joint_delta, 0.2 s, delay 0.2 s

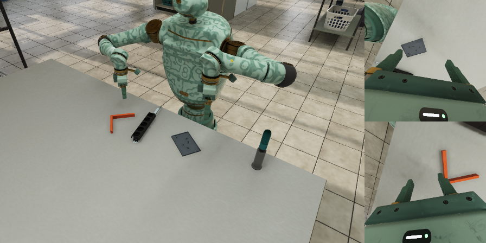R joints 67 61 -63 133 117 -121 -26, 379 -249 113, 0 0 -100, 70 71 0, 62. L joints 115 63 -85 118 149 -128 39, 430 288 274, 0 0 -100, 89 46 0, 110. Torso joints 256. Base. Camera 1176 648 866, -65 -42 -63, -56 83 3

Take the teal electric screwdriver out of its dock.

R500502500502500500501500 L501500500501501500501500 B501591500
